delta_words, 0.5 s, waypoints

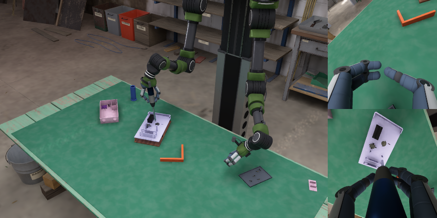R -83 967 1571, 13 99 -5, 97 -11 22, 26, tips 0 -21 144, 12 22 146, -12 21 146. L 307 1144 1225, -75 64 -15, 17 40 90, 5, tips 0 12 129, 12 -11 131, -12 -11 130. Base. Camera 1231, -1 55 84, 100 1 0

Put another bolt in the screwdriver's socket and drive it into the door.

R left 28 down 54 away 51 tipaway 3 ccw 5 tipleft 9 close 15t500520491i500483494m500488497 L right 40 down 12 near 5 tipnear 10 cw 21 tipright 11 open 1t500500500i500500500m500500500 B500500500
